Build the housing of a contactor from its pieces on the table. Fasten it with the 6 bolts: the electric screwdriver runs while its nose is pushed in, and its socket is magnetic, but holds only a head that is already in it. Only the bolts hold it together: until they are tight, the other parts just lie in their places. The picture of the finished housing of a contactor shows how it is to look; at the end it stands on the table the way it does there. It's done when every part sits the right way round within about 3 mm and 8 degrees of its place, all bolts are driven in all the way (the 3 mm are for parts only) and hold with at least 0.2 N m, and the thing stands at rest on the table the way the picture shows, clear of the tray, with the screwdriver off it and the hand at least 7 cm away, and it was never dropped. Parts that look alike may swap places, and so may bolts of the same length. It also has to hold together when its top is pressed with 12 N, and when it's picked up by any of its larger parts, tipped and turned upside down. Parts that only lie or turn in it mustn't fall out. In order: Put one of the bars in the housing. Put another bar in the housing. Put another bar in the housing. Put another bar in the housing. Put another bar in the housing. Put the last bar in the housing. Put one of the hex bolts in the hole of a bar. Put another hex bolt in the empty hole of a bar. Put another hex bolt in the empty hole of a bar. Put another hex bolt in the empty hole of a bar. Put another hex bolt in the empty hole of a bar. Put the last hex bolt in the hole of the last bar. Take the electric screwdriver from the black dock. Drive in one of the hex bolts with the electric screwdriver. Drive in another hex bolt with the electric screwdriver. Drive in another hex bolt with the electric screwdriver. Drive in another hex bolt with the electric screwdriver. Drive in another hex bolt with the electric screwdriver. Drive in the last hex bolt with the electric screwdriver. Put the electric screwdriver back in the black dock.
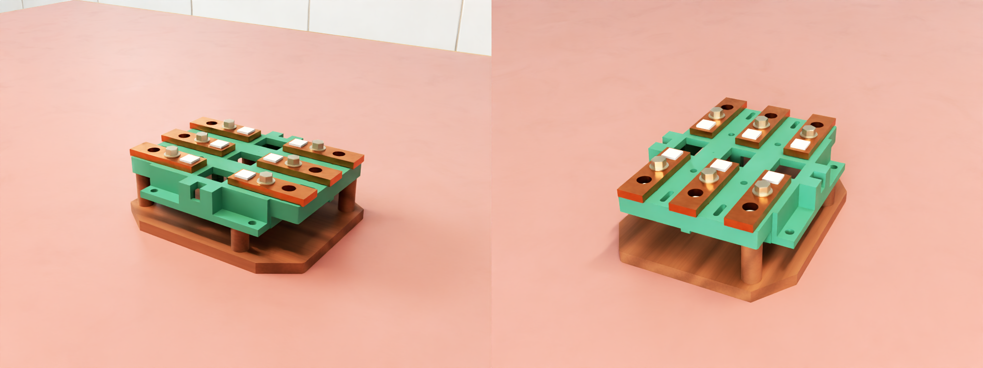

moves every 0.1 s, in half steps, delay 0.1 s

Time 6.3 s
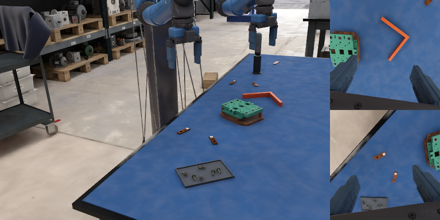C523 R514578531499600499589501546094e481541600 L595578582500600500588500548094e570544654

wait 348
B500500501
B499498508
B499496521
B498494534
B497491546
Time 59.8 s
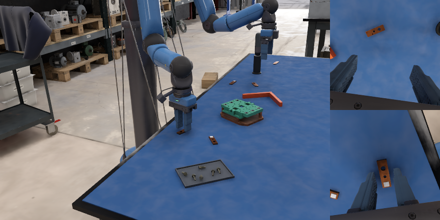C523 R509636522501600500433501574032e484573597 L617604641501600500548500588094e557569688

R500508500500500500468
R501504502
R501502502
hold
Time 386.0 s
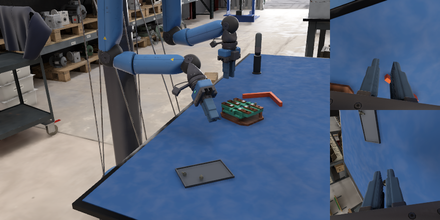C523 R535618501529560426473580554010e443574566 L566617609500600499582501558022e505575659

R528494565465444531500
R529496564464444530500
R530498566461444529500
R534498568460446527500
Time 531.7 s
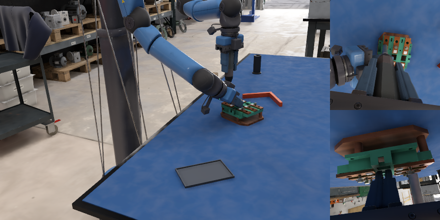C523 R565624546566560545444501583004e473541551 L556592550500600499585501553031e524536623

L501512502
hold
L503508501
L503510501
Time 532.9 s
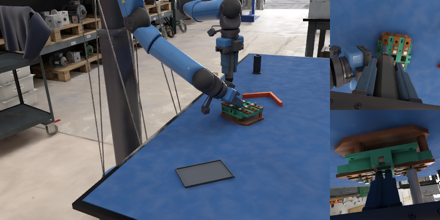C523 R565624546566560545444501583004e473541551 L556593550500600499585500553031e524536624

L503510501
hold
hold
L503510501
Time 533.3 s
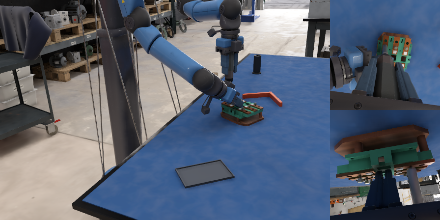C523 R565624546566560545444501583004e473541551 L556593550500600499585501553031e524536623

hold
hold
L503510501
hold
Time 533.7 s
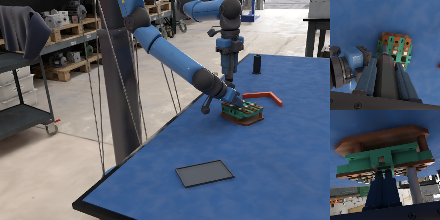C523 R565624546566560545444501583004e473541551 L556594550500600499585501553031e524536624

L503510501
hold
L503510501
hold
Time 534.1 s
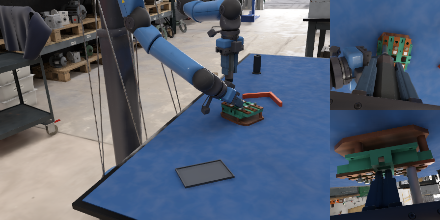C523 R565624546566560545444501583004e473541551 L556594550500600499585501553031e524536624

L502510499
hold
L503510501
hold
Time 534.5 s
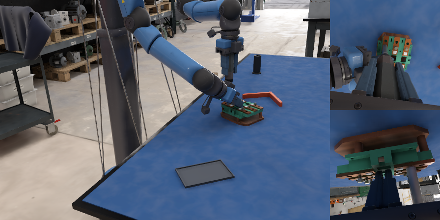C523 R565624546566560545444501583004e473541551 L556594550500600499585500553031e524536623

hold
hold
hold
hold
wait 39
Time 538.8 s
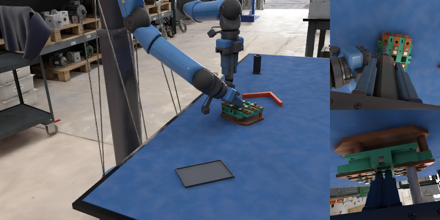C523 R565624546566560545444501583004e473541551 L556594550500600499585501553031e524536624

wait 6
L500506500
L501502502
L503498501
L503494501
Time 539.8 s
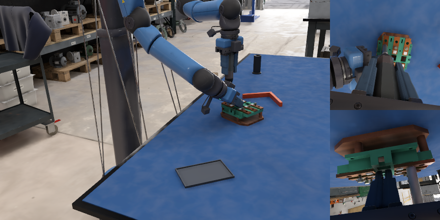C523 R565624546566560545444501583004e473541551 L556593551500600499585500553031e524536624

L504488502
L506482503
L510478506
L516480507
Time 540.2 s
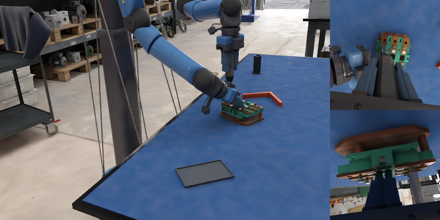C523 R566624545566560545444501583004e473541551 L556591551500600499585500553031e524537624

L521486513
L525492516
L524498514
L517500509
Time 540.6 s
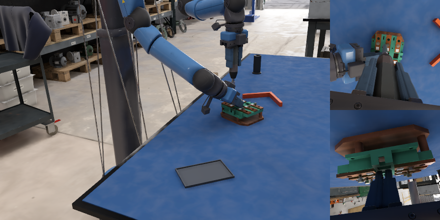C523 R565624546566560545444501583004e473541551 L561588554500600499585500553031e525537625

L510500506
hold
L503500501
hold
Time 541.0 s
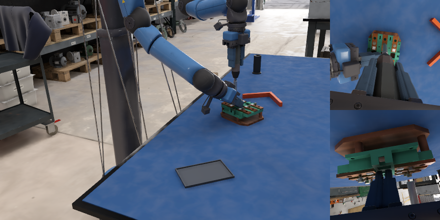C523 R565624546566560545444501583004e473541551 L563589556500600499585500553031e525537626

hold
hold
hold
hold
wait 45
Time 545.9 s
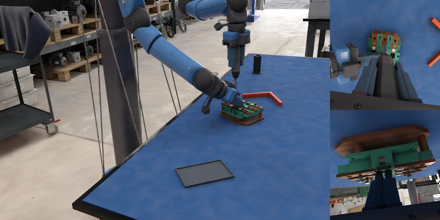C523 R565624546566560545444501583004e473541551 L563589556500600499585500553031e525537626

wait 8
L499500498501500506500
L496502498501500511500
L496502498502500512500
L496502498502500512500
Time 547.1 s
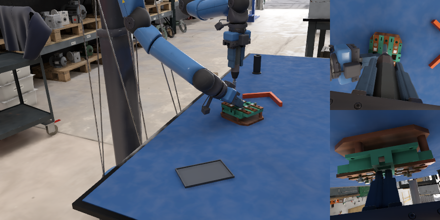C523 R565624546566560545444501583004e473541551 L562589556496600500585503553031e526536625

L499506498
L502508499
L502506499
L503502498501500497500
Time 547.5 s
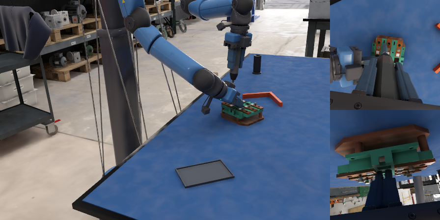C523 R565624546566560545444501583004e473541551 L562591555491600501585507553031e528536624

L503500498500500496500
L503498498498500497500
L502498499498500497500
L502498499
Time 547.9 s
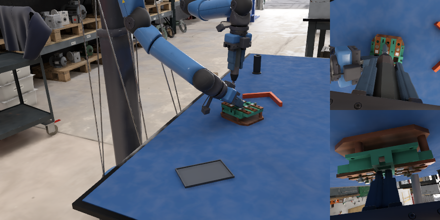C523 R565624546566560545444501583004e473541551 L562591555494600500585505553031e527536624

L502498499
L502494499501500502500
L502492499
L502490499500500500500
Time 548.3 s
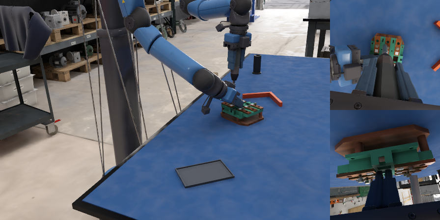C523 R565624546566560545444501583004e473541551 L562590555494600500585505553031e527536624

L502492499500500496500
L503494501500500491500
L503496501498500492500
L502498499499500494500
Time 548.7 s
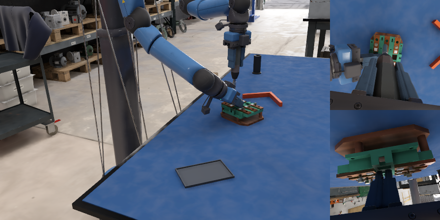C523 R566624546566560545444501583004e473541551 L562589555497600500585502553031e526536625

hold
hold
hold
hold
hold
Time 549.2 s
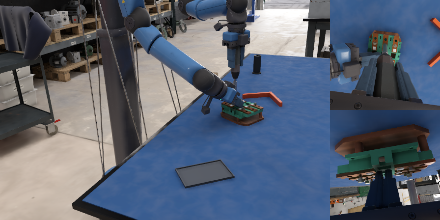C523 R565624546566560545444501583004e473541551 L562589555500600499585500553031e525537626

hold
hold
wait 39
L502500499
L500506500
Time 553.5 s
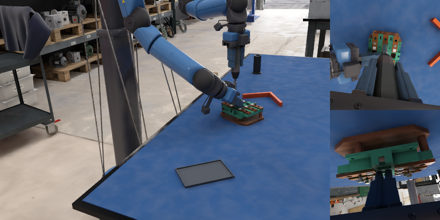C523 R565624546566560545444501583004e473541551 L562589555500600499585500553031e525537626

L500512500
L500514500
L502512499
L502510499
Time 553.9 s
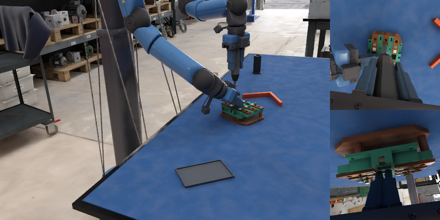C523 R565624546566560545444501583004e473541551 L562592555500600499585500553031e525537626

hold
L502508499
hold
L502508499
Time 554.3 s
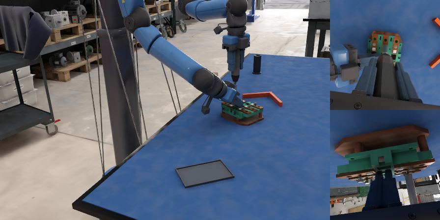C523 R565624546566560545444501583004e473541551 L562592555500600499585500553031e525537626

hold
L502508499
hold
L502508499
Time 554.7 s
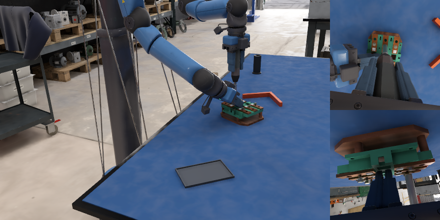C523 R565624546566560545444501583004e473541551 L563592555500600499585500553031e526537625

hold
L502510499
hold
hold
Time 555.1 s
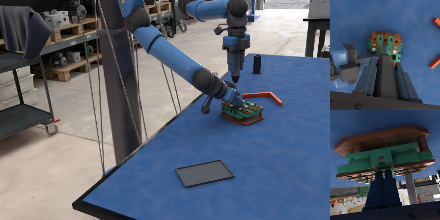C523 R565624546566560545444501583004e473541551 L563593555500600500585500553031e526537625

hold
hold
L502508499
L502510499
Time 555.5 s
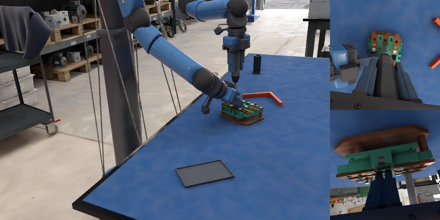C523 R565624546566560545444501583004e473541551 L563593555500600500585500553031e526537625

hold
hold
hold
L500510500
